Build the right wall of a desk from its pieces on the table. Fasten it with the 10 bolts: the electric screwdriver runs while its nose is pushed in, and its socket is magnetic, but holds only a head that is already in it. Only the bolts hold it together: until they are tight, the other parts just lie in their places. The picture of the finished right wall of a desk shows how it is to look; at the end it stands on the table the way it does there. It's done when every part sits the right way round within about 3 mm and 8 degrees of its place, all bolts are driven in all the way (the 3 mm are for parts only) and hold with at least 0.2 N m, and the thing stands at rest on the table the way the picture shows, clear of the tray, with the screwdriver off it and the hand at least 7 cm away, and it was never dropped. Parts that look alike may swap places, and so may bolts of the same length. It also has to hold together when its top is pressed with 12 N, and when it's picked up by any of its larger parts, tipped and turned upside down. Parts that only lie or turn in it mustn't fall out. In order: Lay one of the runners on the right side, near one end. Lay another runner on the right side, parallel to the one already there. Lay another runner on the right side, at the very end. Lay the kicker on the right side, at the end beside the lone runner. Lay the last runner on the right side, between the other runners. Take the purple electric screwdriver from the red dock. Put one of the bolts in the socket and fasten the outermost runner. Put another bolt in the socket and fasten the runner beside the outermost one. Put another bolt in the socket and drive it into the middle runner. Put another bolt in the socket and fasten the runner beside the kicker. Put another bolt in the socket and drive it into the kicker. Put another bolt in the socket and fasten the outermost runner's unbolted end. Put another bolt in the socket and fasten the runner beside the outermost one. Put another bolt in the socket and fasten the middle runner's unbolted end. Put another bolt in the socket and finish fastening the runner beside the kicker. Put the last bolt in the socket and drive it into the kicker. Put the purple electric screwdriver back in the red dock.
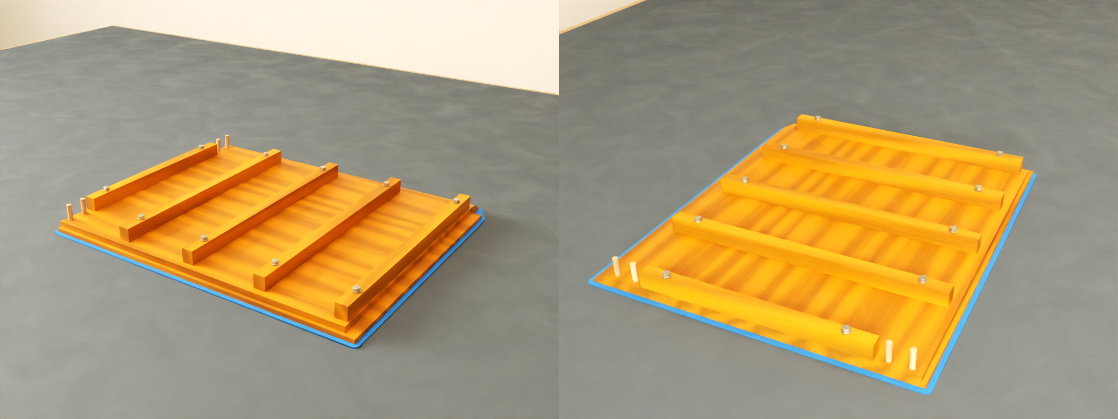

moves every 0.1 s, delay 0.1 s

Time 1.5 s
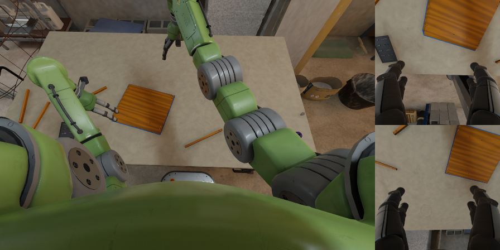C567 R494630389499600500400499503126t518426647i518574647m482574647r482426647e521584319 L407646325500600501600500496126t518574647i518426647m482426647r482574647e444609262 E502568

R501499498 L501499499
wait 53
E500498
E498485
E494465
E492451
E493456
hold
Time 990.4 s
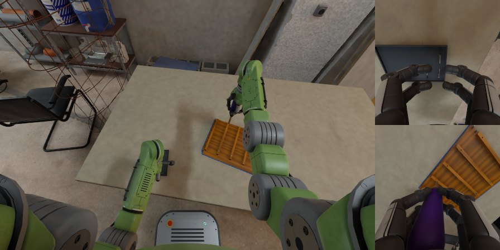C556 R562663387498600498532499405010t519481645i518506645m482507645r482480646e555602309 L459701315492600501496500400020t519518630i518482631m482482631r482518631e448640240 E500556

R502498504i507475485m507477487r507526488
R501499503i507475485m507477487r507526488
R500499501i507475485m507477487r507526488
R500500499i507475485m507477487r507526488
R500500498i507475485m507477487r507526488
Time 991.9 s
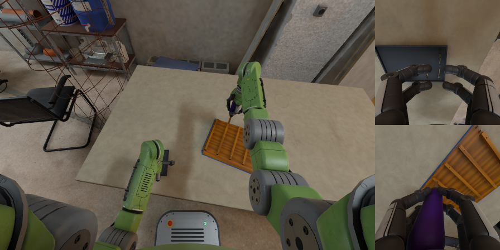C556 R563667389498600498532499405010t519481645i518506645m482507645r482480646e555602311 L459701315492600501496500400020t519518630i518482631m482482631r482518631e448640240 E500556

R500500499i507475485m507477487r507526488
Ri507475485m507477487r507526488
R500499498i507475485m507477487r507526488
R500499498i507475485m507477487r507526488
R500500499i507475485m507477487r507526488
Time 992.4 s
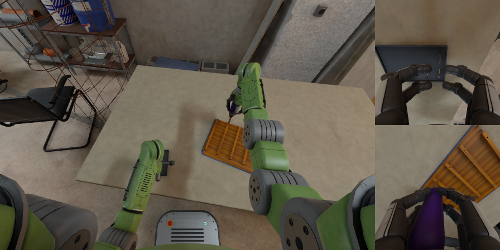C556 R563668389498600498532499405010t519481645i518506645m482507645r482480646e555602311 L459701315492600501496500400020t519518630i518482631m482482631r482518631e448640240 E500556

Ri507475485m507477487r507526488
R499499499i507475485m507477487r507526488
R499499498i507475485m507477487r507526488
Ri507475485m507477487r507526488
Ri507475485m507477487r507526488
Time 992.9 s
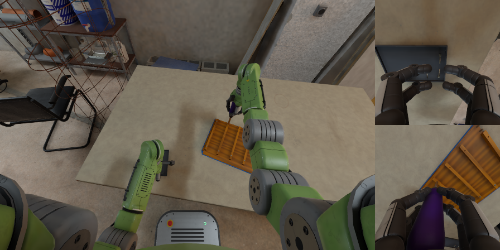C556 R563668389498600498532499405010t519481645i518506645m482507645r482480646e555603311 L459701315492600501496500400020t519518630i518482631m482482631r482518631e448640240 E500556

R500498499i507475485m507477487r507526488
Ri507475485m507477487r507526488
Ri507475485m507477487r507526488e500510501
Ri507475485m507477487r507526488 Le500500502
Ri507475485m507477487r507526488
Ri507475485m507477487r507526488
R499501497i507475485m507477487r507526488
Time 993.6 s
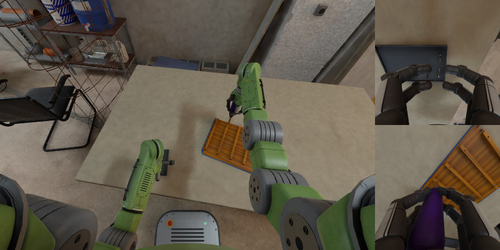C556 R563668389498600498532499405010t519481645i518506645m482507645r482480646e555604311 L459700315492600501496500400020t519518630i518482631m482482631r482518631e448640240 E500556

R499500499i507475485m507477487r507526488
R499500499i507475485m507477487r507526488
R500499499i507475485m507477487r507526488
R500500498i507475485m507477487r507526488
Ri507475485m507477487r507526488
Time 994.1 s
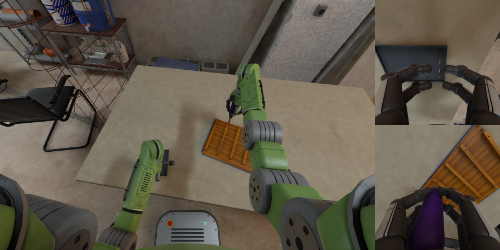C556 R563669389498600498532499405010t519481645i518506645m482507645r482480646e555604311 L459700315492600501496500400020t519518630i518482631m482482631r482518631e448640240 E500556

Ri507475485m507477487r507526488
Ri507475485m507477487r507526488
R500499499i507475485m507477487r507526488
Ri507475485m507477487r507526488
Ri507475485m507477487r507526488
Ri507475485m507477487r507526488
Ri507475485m507477487r507526488
Ri507475485m507477487r507526488e499507500
Ri507475485m507477487r507526488 Le500500501
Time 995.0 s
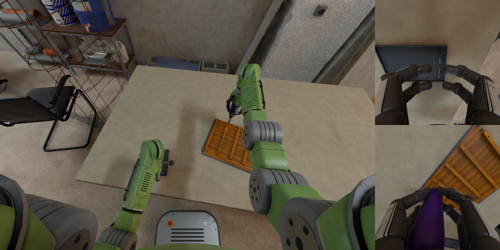C556 R563668389498600498532499405010t519481645i518506645m482507645r482480645e556604311 L459700316492600501496500400020t519518630i518482631m482482631r482518631e448640240 E500556

Ri507475485m507477487r507526488
Ri507475485m507477487r507526488
Ri507475485m507477487r507526488
Ri507475485m507477487r507526488
Ri507475485m507477487r507526488
Ri507475485m507477487r507526488
Ri507475485m507477487r507526488
Ri507475485m507477487r507526488
Ri507475485m507477487r507526488
Ri507475485m507477487r507526488
Ri507475485m507477487r507526488
Ri507475485m507477487r507526488
Ri507475485m507477487r507526488
Ri507475485m507477487r507526488
R500501499i507475485m507477487r507526488
R500502499i507475485m507477487r507526488
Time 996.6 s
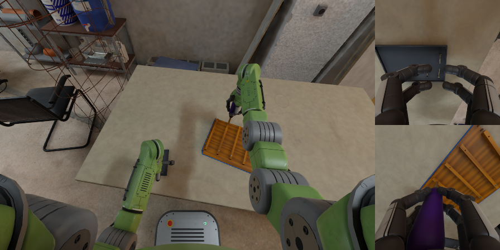C556 R563668389498600498532499405010t519481645i518506645m482507645r482480645e556605311 L459700316492600501496501400020t519518630i518482631m482482631r482518631e448639240 E500556

R500503499i507475485m507477486r507526487
R500503499i507475485m507477486r507526487
R500503499i507475485m507477487r507526488
R500503499i507475485m507477487r507526488
R500503499i507475485m507477487r507526488
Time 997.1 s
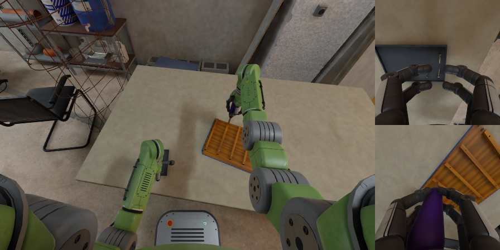C556 R563669389498600498532499405010t519481645i518506645m482507645r482480645e556605312 L459700316492600501496501400020t519518630i518482631m482482631r482518631e448639241 E500556

R500503499i507475485m507477487r507526488
Ri507475485m507477487r507526488
R500503499i507475485m507477487r507526488
R500504499i507475485m507477487r507526488
Ri507475485m507477487r507526488
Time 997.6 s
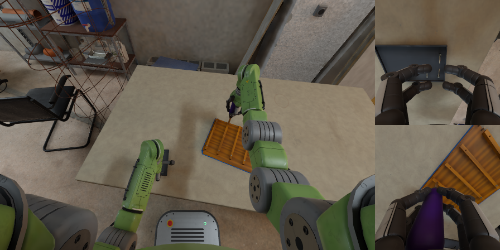C556 R563669389498600498532499405010t519481645i518506645m482507645r482480645e556605312 L459700316492600501496501400020t519518630i518482631m482482631r482518631e448640241 E500556

Ri507475485m507477487r507526488
Ri507475485m507477487r507526488
Ri507475485m507477487r507526488
R500504499i507475485m507477487r507526488
Ri507475485m507477487r507526488
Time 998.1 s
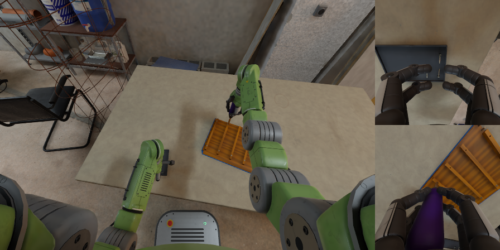C556 R563669389498600498532499405010t519481645i518506645m482507645r482480645e556605312 L459700316492600501496501400020t519518630i518482631m482482631r482518631e448640241 E500556

Ri507475485m507477487r507526488
Ri507475485m507477487r507526488
R500504498i507475485m507477487r507526488
Ri507475485m507477487r507526488
Ri507475485m507477487r507526488
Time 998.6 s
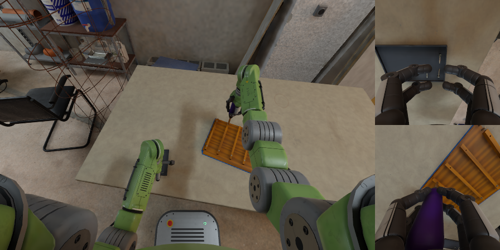C556 R563670389498600498532499405010t519481645i518506645m482507645r482480645e556605312 L459700316492600501496501400020t519518630i518482631m482482631r482518631e448640241 E500556

Ri507475485m507477487r507526488
R500504499i507475485m507477487r507526488
Ri507475485m507477487r507526488
Ri507475485m507477487r507526488
Ri507475485m507477487r507526488
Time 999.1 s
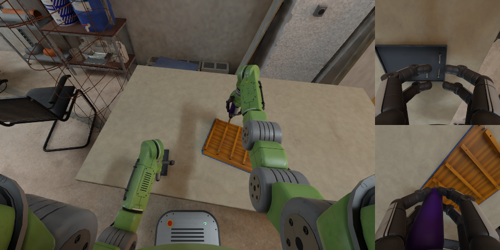C556 R563670389498600498532499405010t519481645i518506645m482507645r482480645e556605312 L459700316492600501496501400020t519518630i518482631m482482631r482518631e448640241 E500556

Ri507475485m507477487r507526488
R500504499i507475485m507477487r507526488
Ri507475485m507477487r507526488
R500504498i507475485m507477487r507526488
Ri507475485m507477487r507526488
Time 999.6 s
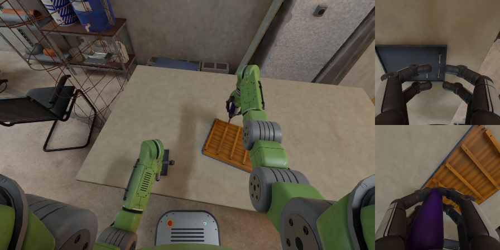C556 R563670389498600498532499405010t519481645i518506645m482507645r482480645e556605312 L459700316492600501496501400020t519518630i518482631m482482631r482518631e448640241 E500556

Ri507475485m507477487r507526488
R500504499i507475485m507477487r507526488
Ri507475485m507477487r507526488
Ri507475485m507477487r507526488
Ri507475485m507477487r507526488
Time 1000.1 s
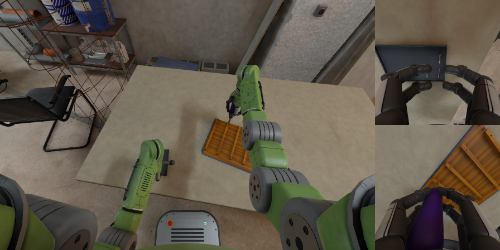C556 R563670389498600498532499405010t519481645i518506645m482507645r482480645e556605312 L459700316492600501496501400020t519518630i518482631m482482631r482518631e448640241 E500556

R500504498i507475485m507477487r507526488
Ri507475485m507477487r507526488
Ri507475485m507477487r507526488
R500504499i507475485m507477487r507526488
Ri507475485m507477487r507526488
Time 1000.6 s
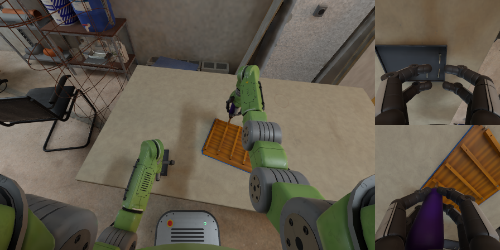C556 R563670389498600498532499405010t519481645i518506645m482507645r482480645e556605312 L459700316492600501496501400020t519518630i518482631m482482631r482518631e448640241 E500556

Ri507475485m507477487r507526488
Ri507475485m507477487r507526488
R500504498i507475485m507477487r507526488
Ri507475485m507477487r507526488
Ri507475485m507477487r507526488
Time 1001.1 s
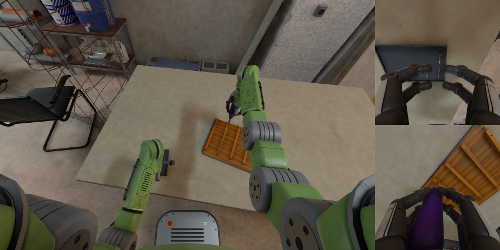C556 R563671389498600498532499405010t519481645i518506645m482507645r482480645e556605312 L459700316492600501496501400020t519518630i518482631m482482631r482518631e448640241 E500556

R500504499i507475485m507477487r507526488
Ri507475485m507477487r507526488
Ri507475485m507477487r507526488
Ri507475485m507477487r507526488
R500504498i507475485m507477487r507526488
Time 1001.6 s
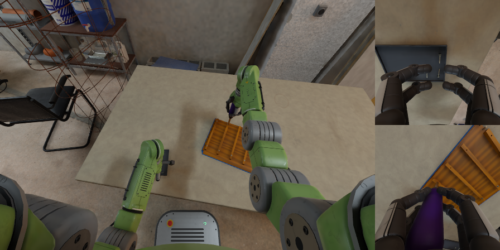C556 R563671389498600498532499405010t519481645i518506645m482507645r482480645e556605312 L459700316492600501496501400020t519518630i518482631m482482631r482518631e448640241 E500556

Ri507475485m507477487r507526488
Ri507475485m507477487r507526488
R500504499i507475485m507477487r507526488
Ri507475485m507477487r507526488
Ri507475485m507477487r507526488
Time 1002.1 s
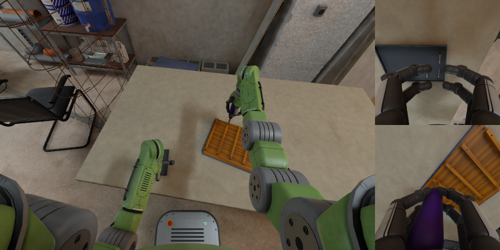C556 R563671389498600498532499405010t519481645i518506645m482507645r482480645e556605312 L459700316492600501496501400020t519518630i518482631m482482631r482518631e448640241 E500556

Ri507475485m507477487r507526488
R499504498i507475485m507477487r507526488
Ri507475485m507477487r507526488
Ri507475485m507477487r507526488
R500504499i507475485m507477487r507526488
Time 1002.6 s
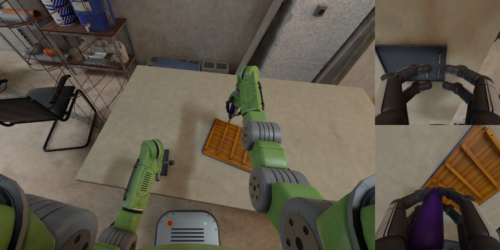C556 R563671389498600498532499405010t519481645i518506645m482507645r482480645e556606312 L459700316492600501496501400020t519518630i518482631m482482631r482518631e448640241 E500556

Ri507475485m507477487r507526488
Ri507475485m507477487r507526488
Ri507475485m507477487r507526488
Ri507475485m507477487r507526488
Ri507475485m507477487r507526488
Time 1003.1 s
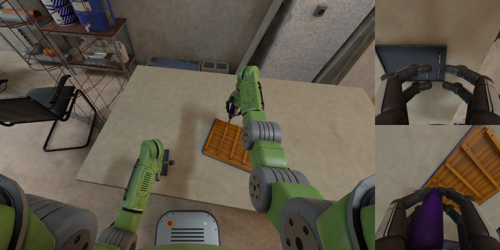C556 R563671390498600498532499405010t519481645i518506645m482507645r482480645e556605312 L459700316492600501496501400020t519518630i518482631m482482631r482518631e448640241 E500556

Ri507475485m507477487r507526488e499512498
Ri507475485m507477487r507526488 Le500500501
Ri507475485m507477487r507526488
Ri507475485m507477487r507526488
Ri507475485m507478487r507526488
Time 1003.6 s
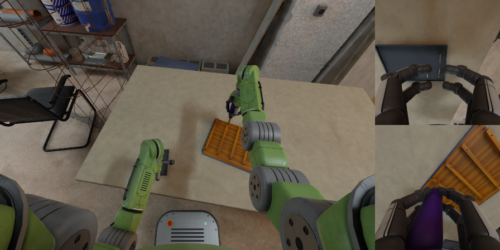C556 R563671390498600498532499405010t519481645i518506645m482507645r482480645e556606312 L459700316492600501496501400020t519518630i518482631m482482631r482518631e448639241 E500556

Ri507475485m507478487r507526488
Ri507475485m507478487r507526488
Ri507475485m507478487r507526488
Ri507475485m507478487r507526488
Ri507475485m507478487r507526488
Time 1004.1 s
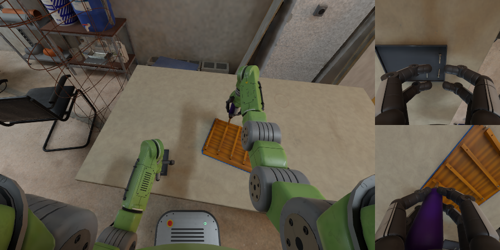C556 R563671390498600498532499405010t519481645i518506645m482507645r482480645e556606312 L459700316492600501496501400020t519518630i518482631m482482631r482518631e448639241 E500556

Ri507475485m507478487r507526488
Ri507475485m507478487r507526488
Ri507475485m507478487r507526488
Ri507475485m507478487r507526488
R500502498i507475485m507478487r507526488
R500498497i507475485m507478487r507526488
R500493497i507475485m507478487r507526488
R500489498i507475485m507478487r507526488
R500485499i507475485m507478487r507526488
Ri507475485m507478487r507526488
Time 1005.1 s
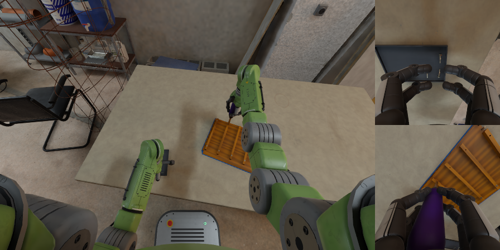C556 R563669388498600498532499405010t519481645i518506645m482507645r482480645e555606310 L459700315492600501496500400020t519518630i518482631m482482631r482518631e448639240 E500556

R499494498i507475485m507478487r507526488
Ri507475485m507478487r507526488
Ri507475485m507478487r507526488
Ri507475485m507478487r507526488
Ri507475485m507478487r507526488
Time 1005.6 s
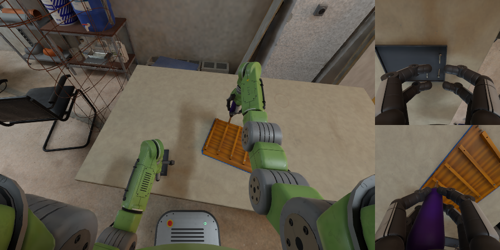C556 R563666389498600498532499405010t519481645i518506645m482507645r482480645e555605311 L459700316492600501496501400020t519518630i518482631m482482631r482518631e448639240 E500556

Ri507475485m507478487r507526488
Ri507475485m507478487r507526488
Ri507475485m507478487r507526488
Ri507475485m507478487r507526488
Ri507475485m507478487r507526488
Ri507475485m507478487r507526488
Ri507475485m507478487r507526488
Ri507475485m507478487r507526488
Ri507475485m507478487r507526488
Ri507475485m507478487r507526488
Ri507475485m507478487r507526488
Ri507475485m507478487r507526488
Ri507475485m507478487r507526488
Ri507475485m507478487r508526488
Ri507475485m507478487r508526488
Ri507475485m507478487r508526488
Ri507475485m507478488r508526488
Ri507475485m507478488r508526488
Ri507475485m507478488r508526488
Ri507475485m507478487r508526488
Ri507475485m507478487r508526488
Ri507475484m507478487r508526488
Ri507475484m507478487r508526488
Ri507475484m507478487r508526488
Ri507475484m507478487r508526488
Ri507475484m507478487r508526488
Ri507475484m507478487r508526488
Ri507475484m507478487r508526488
Ri507475484m507478487r508526488
Ri507475484m507478487r508526488
Ri507475484m508478487r508526488
Ri507475484m508478487r508526488
Ri507475484m508478487r508526488
Ri507475484m508478487r508526488
Ri507475484m508478487r508526488
Ri507475484m508478487r508526488
Ri507475484m508478487r508526488
Ri507475484m508478487r508526488
Ri507475484m508478487r508526488
Ri507475484m508478487r508526488
Ri507475484m508478487r508526488
Ri507475484m508478487r508526488
Ri507475484m508478487r508526488
Ri507475484m508478487r508526488
Ri507475484m508478487r508526488
Ri507475484m508478487r508526488
Ri507475484m508478487r508526488
Ri507475484m508478487r508526488
Ri507475484m508478487r508526488
Ri507475484m508478487r508526488
Ri507475484m508478487r508526488
Ri507475484m508478487r508526488
Ri507475484m508478487r508526488
Ri507475484m508478487r508526488
Ri507475484m508478487r508526488
Ri507475484m508478487r508526488
Ri507475484m508478487r508526488
Ri507475484m508478487r508526488
Ri507475484m508478487r508526488
Ri507475484m508478487r508526488
Ri507475484m508478487r508526488
Ri507475484m508478487r508526488 L500499499500501500500i500499500m500499500r500501500
R500493499i507475484m508478487r508526488 L501499499499512499500
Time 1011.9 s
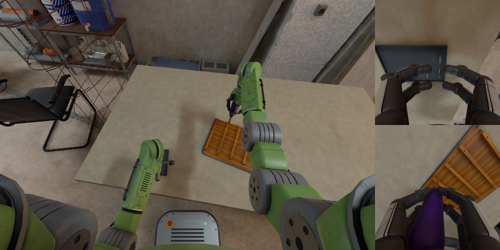C556 R563666389498600498532499405010t519481645i518506645m482507645r482480645e555605311 L459700315492600501496500400020t519518630i518482631m482482631r482518631e448639240 E500556

R500488499i507474484m508478487r508526488 L502499500498525498500t500501500i500498500m500498500r500502500
R500487499i507474484m508478487r508526488 L503499500497535497500i500499500
R499490498i507474484m508478487r508526488 L504499500497539497500i500499500
R499493498i507475484m508478487r508526488 L505500500497540497500t500501500i500499500
Ri507474484m508478487r508526488 L506500500498540498500t500501500m500499500r500501500
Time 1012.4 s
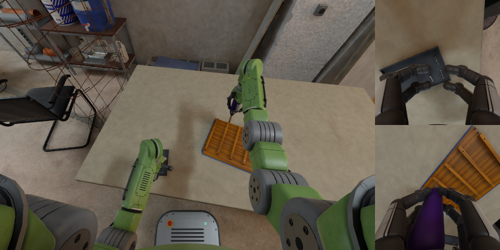C556 R563663389498600498532499405010t519481645i518506645m482507645r482480645e555604311 L460699315495600500452498412022t519519630i518481631m482480631r482520631e448638240 E500556

R500497499i507474484m508478487r508526488 L506499500499540497500t500502500i500499500
Ri507474484m508478487r508526488 L505499500499540497500i500499500
Ri507474484m508478487r508526488 L504499500499540497500i500498500m500499500r500501500
Ri507474484m508478487r508526488 L504499500499540497500i500499500
Ri507474484m508478487r508526488 L504499501500540497500t500501501i500498500m500498500r500502500
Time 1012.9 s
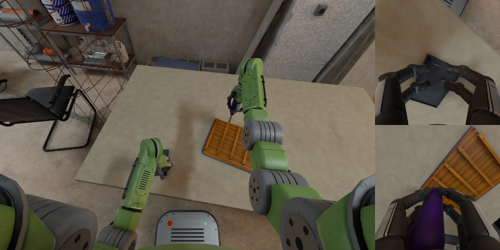C556 R563662388498600498532499405010t519481645i518506645m482507645r482480645e555604311 L463699316499600498406499466026t519521630i518479631m482479631r482521631e448637241 E500556

Ri507474484m508478487r508526488 L505499501501540497500t500501500r500501499
Ri507474484m508478487r508526488 L505499500501540497500t500502500r500502500
Ri507474484m508478488r508526488 L505499500501541497500t500501500r500501500
Ri507474484m508478488r508526488 L505499500502540497500t500502500i500499500m500499500r500502500
Ri507474484m508478487r508526488 L505500500502540497500t500501500
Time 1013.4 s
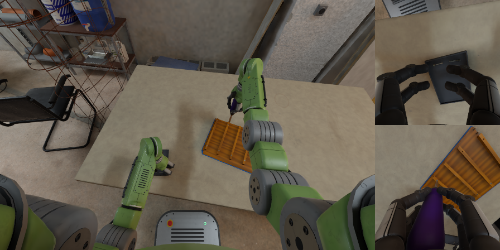C556 R563662388498600498532499405010t519481645i518506645m482507645r482480645e555604311 L465699317503600498408504538029t519523631i518477631m482478631r482523631e448636242 E500556

Ri507474484m508478487r508526488 L505499500503540497500t500501500i500498500m500498500
Ri507474484m508478488r508526488 L505499499503540497500i500499500
Ri507474484m508478488r508526488 L505499499503540497500t500502500i500498500r500501500
Ri507474484m508478488r508526488 L505499500504540497500t500501500i500499500
Ri507474484m508478488r508526488 L505500499504538497500t500502500i500499500m500498500r500502500e500495502
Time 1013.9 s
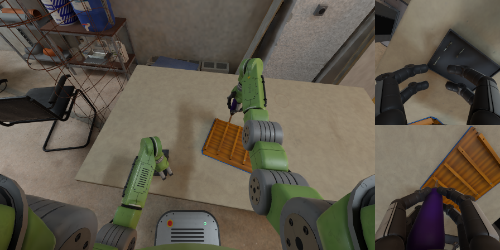C556 R563662388498600498532499405010t519481645i518506645m482507645r482480645e555604311 L468699318507600498457505590033t519524631i518476631m482476631r482524631e449635242 E500556

Ri507474484m508478488r508526488 L505500499504535498500t500501500
Ri507474484m508478487r508526488 L503499499503523498500
Ri507474484m508478488r508526488
Ri507474484m508478488r508526488
Ri507474484m508478488r508526488 L500499499500500500500
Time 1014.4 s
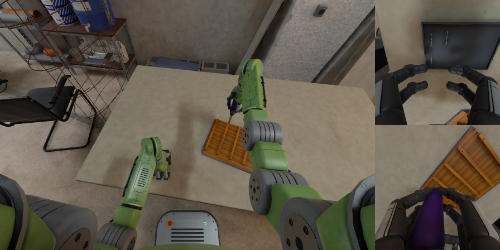C556 R563663388498600498532499405010t519481645i518506645m482507645r482480645e555604311 L470700319510599499504501600035t519526631i518475631m482474631r482526631e449634243 E500556

Ri507474484m508478487r508526488
Ri507474484m508478487r508526488
Ri507474484m508478488r508526488
Ri507474484m508478488r508526488
Ri507474484m508478488r508526488
Ri507474484m508478488r508526488
Ri507474484m508478488r508526488
Ri507474484m508478488r508526488
Ri507474484m508478488r508526488
Ri507474484m508478488r508526488
Ri507474484m508478488r508526488
Ri507474484m508478488r508526488
Ri507474484m508478488r508526488
Ri507474484m508478488r508526488
Ri507474484m508478488r508526488
Ri507474484m508478488r508526488
Ri507474484m508478488r508526488
Ri507474484m508478488r508526488
Ri507474484m508478488r508526488
Ri507474484m508478488r508526488
Ri507474484m508478488r508526488
Ri507474484m508478488r508526488
Ri507474484m508478488r508526488
Ri507474484m508478488r508526488
Ri507474484m508478488r508526488
Ri507474484m508478488r508526488
Ri507474484m508478488r508526488
Ri507474484m508478488r508526488
Ri507474484m508478488r508526488
Ri507474484m508478488r508526488
Ri507474484m508478488r508526488
Ri507474484m508478488r508526488
Ri507474484m508478488r508526488
Ri507474484m508478488r508526488
Ri507474484m508478488r508526488
Ri507474484m508478488r508526488
Ri507474484m508478488r508526488
Ri507474484m508478488r508526488
Ri507474484m508478488r508526488
Ri507474484m508478488r508526488 L499500499
Ri507474484m508478488r508526488 L499502499
Ri507474484m508478488r508526488 L498503499
Ri507474484m508478488r508526488 L497503499
Ri507474484m508478488r508526488 L497505499501499500500
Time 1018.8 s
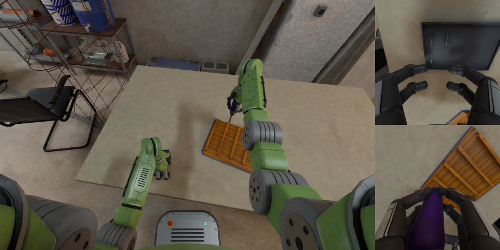C556 R563663388498600498532499405010t519481645i518506645m482507645r482480645e555604311 L470701319510599499504501600035t519526631i518475631m482474631r482526631e449635243 E500556

Ri507474484m508478488r508526488 L498507499
Ri507474484m508478488r508526488 L499509499
Ri507474484m508478488r508526488 L499509499
Ri507474484m508478488r508526488 L499508499
Ri507474484m508478488r508526488 L500506499
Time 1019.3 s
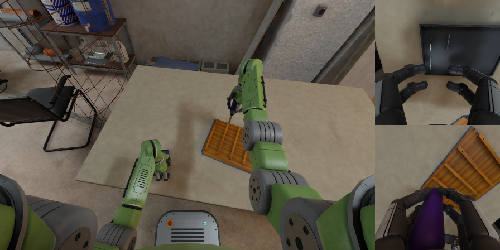C556 R563663388498600498532499405010t519481645i518506645m482507645r482480645e555604311 L469705319510600499503500600035t519526631i518475631m482474631r482526631e449636242 E500556

Ri507474484m508478488r508526488 L500505499
Ri507474484m508478488r508526488 Li500499500m500500499
Ri507474484m508478488r508526488
Ri507474484m508478488r508526488 L499501498
Ri507474484m508478488r508526488 Lt500495500i500503502m500505500r500495500
